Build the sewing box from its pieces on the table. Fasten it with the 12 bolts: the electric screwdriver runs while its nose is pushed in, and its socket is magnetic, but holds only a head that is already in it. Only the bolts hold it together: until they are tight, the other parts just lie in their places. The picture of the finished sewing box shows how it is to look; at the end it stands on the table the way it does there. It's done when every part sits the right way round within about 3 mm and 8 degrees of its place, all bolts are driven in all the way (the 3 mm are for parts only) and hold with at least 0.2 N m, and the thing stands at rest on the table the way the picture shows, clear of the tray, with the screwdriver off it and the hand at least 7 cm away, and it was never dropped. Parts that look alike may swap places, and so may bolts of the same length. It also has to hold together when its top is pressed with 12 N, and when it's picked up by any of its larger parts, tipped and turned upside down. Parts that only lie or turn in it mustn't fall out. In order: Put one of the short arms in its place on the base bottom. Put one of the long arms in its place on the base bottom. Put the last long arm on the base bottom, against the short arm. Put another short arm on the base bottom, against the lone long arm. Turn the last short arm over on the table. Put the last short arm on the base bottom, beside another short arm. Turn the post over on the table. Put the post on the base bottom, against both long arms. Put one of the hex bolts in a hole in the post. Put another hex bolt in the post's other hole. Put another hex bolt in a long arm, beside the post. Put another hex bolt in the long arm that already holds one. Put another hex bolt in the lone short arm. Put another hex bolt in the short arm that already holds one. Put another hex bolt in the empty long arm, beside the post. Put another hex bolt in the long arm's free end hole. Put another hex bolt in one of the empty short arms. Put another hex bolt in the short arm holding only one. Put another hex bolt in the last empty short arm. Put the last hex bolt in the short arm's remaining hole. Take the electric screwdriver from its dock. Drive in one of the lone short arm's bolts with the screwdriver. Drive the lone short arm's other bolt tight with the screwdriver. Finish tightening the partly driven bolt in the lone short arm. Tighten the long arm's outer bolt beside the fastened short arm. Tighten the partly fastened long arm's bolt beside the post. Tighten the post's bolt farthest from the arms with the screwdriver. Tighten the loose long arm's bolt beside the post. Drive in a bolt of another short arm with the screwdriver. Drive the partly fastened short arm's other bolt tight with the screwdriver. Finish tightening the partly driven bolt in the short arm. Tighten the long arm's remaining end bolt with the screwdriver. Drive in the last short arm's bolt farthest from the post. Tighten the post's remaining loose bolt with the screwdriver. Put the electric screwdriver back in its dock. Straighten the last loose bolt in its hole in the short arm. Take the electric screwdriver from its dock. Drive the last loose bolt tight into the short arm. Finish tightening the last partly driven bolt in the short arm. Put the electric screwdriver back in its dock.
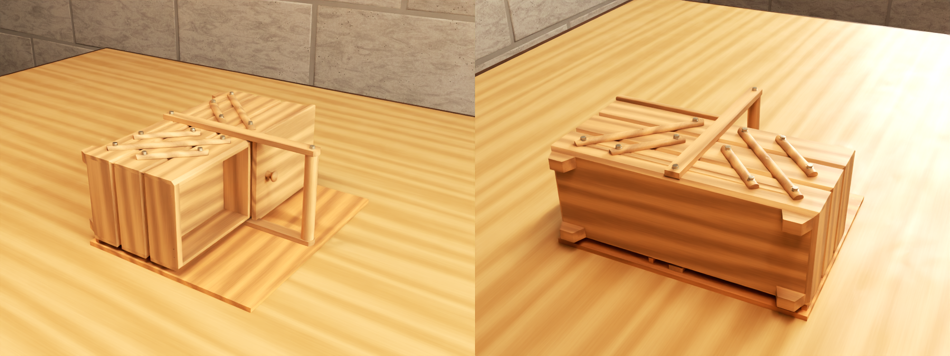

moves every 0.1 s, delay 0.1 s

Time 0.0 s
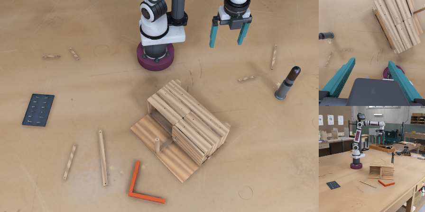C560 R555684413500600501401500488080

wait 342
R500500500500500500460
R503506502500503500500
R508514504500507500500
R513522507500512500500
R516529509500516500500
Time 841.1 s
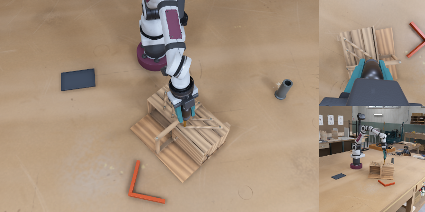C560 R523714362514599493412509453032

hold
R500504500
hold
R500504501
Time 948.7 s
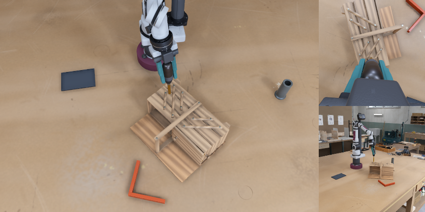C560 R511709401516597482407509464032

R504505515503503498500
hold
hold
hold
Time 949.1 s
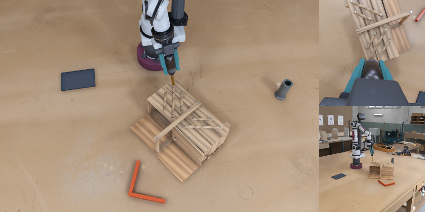C560 R512711406518597484406512469032

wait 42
R500500500
R501501500
hold
hold
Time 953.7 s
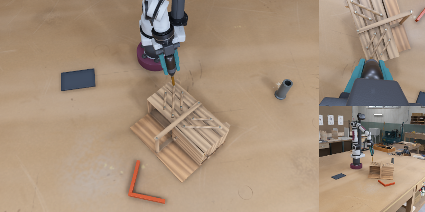C560 R512711406518597484406512469032

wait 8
R500501501
R500502501
R500502500
R500503500
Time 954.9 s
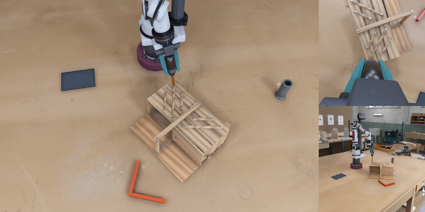C560 R513712406518597484406512469032

R501504500
R501504500
hold
hold
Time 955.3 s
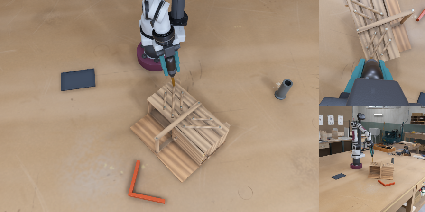C560 R513713406518597484406512468032

R500503501
hold
R500503500
R500503500500501500500
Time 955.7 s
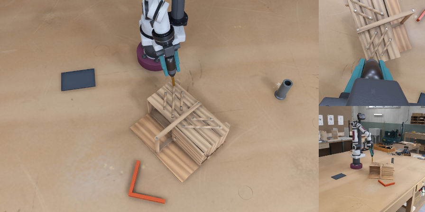C560 R513713406518597484406512468032

R500503500
R500503500
hold
R500503500
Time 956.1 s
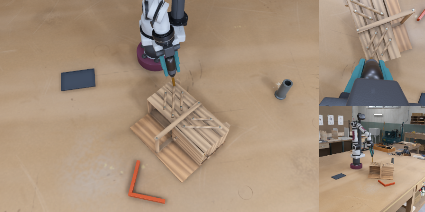C560 R513714406518597484406512469033

hold
R500504500
hold
hold
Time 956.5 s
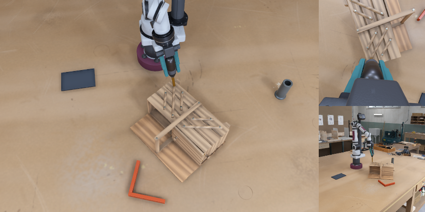C560 R513714406518597483406512469033

hold
hold
hold
R500503500
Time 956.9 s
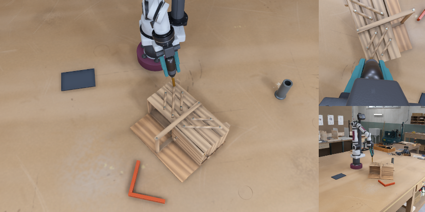C560 R513714406518597483406512469033

R500504500
hold
hold
hold
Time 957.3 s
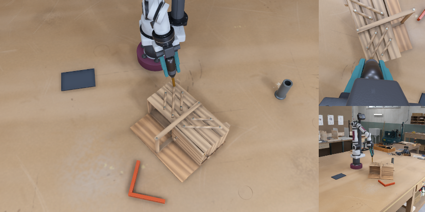C560 R513714406518597483406512469033

hold
hold
hold
hold
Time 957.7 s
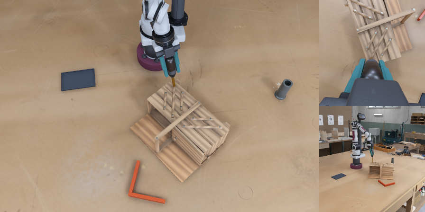C560 R513714406518597483406512469033

hold
hold
hold
hold
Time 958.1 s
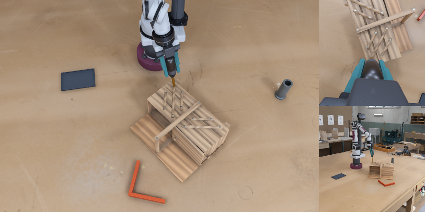C560 R513714406518597483406512469033

R501503500499500501500
R503504501499500503500
R504504501498500505500
R505504501498500505500
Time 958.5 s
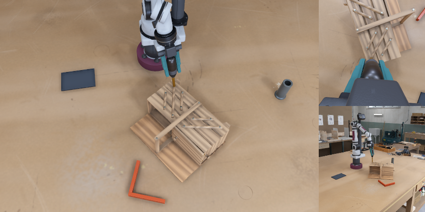C560 R514715407514597482405508469033

R505505501498500505500
R504505501498500504500
R503505501499500503500
hold
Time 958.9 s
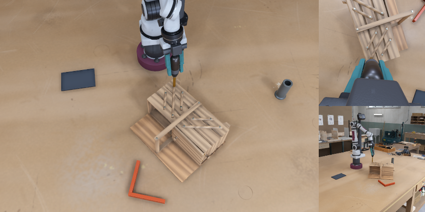C560 R516715407507598480405500468033

R500506500
hold
hold
hold
hold
R500505500
hold
R500506500
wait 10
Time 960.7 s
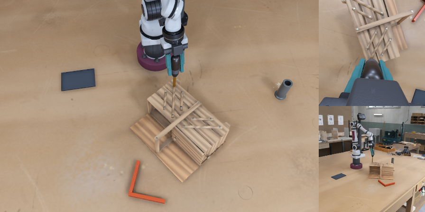C560 R516715407507598480405500469033

hold
hold
hold
hold
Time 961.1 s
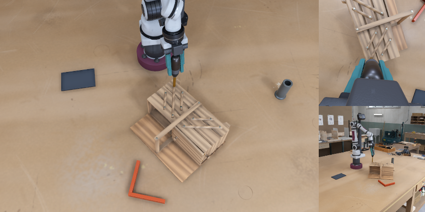C560 R516715407507598480405500469033

hold
hold
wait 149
R500503500
R500490500
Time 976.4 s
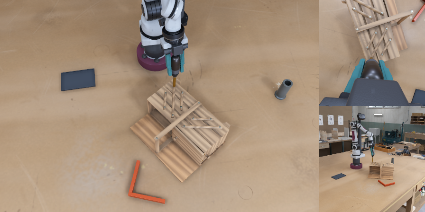C560 R516715407507598480405500469033

R501476499
R506481495500500501500
R512493489500500503500
R518499484500500504500
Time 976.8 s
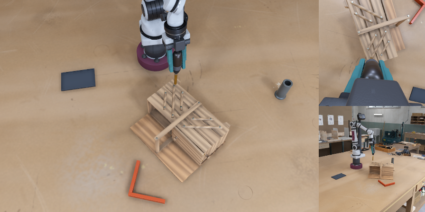C560 R518708405504598480405498469033

R520500483500500504500
R517503486500500503500
R511506491500500502500
R505504496
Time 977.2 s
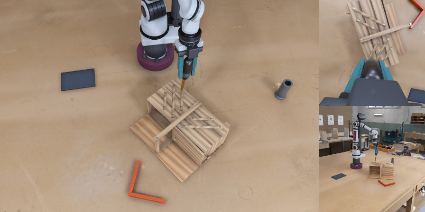C560 R525710399499598481405493469033

hold
R500499500
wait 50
R500501500
R500503500
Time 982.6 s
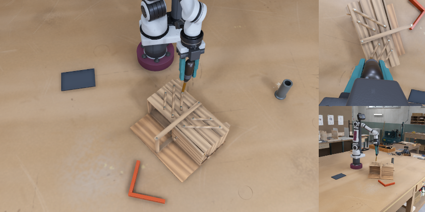C560 R526711399499598481405493469033

R500504500
R499504500
R499504500
R500504501
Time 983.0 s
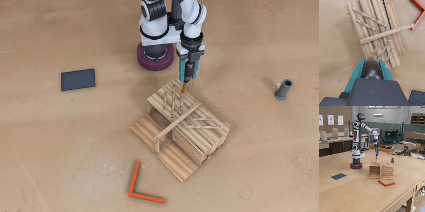C560 R525712399499598481405493469033

R500504501
hold
hold
hold
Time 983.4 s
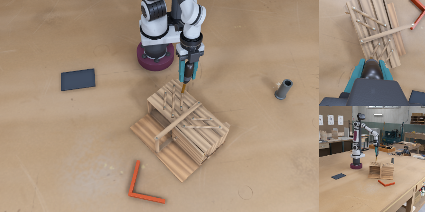C560 R525713399499598480405492469033

R500503500
hold
hold
hold
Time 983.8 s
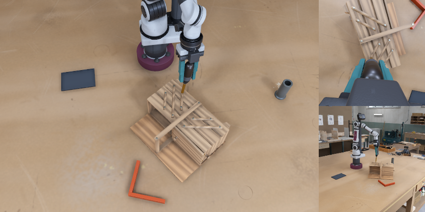C560 R525713399498598481405492469033

hold
hold
hold
hold
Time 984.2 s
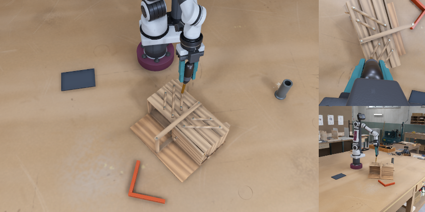C560 R525713399498598481405492469033

R500503500
hold
hold
hold
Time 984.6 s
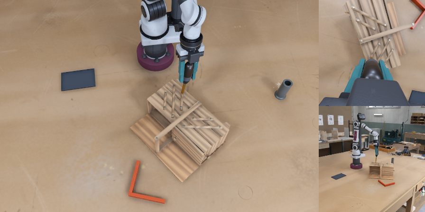C560 R525714399498598481405492469033

hold
hold
hold
hold
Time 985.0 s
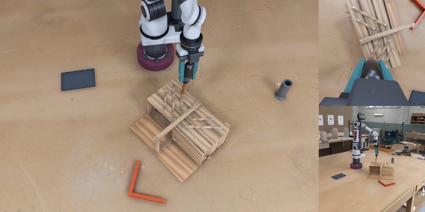C560 R525714399498598481405492469033

hold
hold
hold
R498500500500500498500
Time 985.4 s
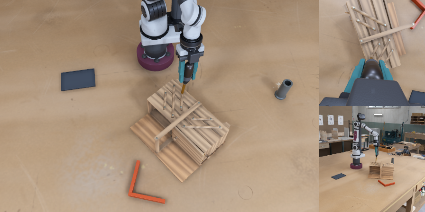C560 R525714399498598481405492469033

R496499500499500496500
R495498501499500495500
R495497500499500495500
R497490500
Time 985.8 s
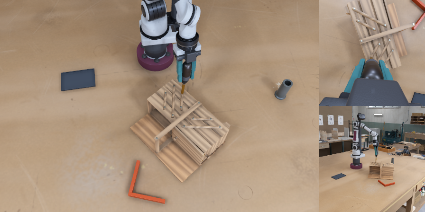C560 R524713399505598480405498468033

R498481500500500499500
R497485494499500498500
R494495484499500496500
R491500475498500493500
